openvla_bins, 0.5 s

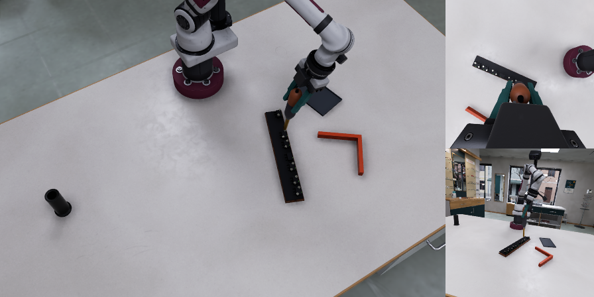R 183 -122 1188, -30 50 82, -45 -83 34, 32. Camera 1184, -1 -51 -86

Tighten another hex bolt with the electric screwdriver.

126 106 136 101 132 125 1
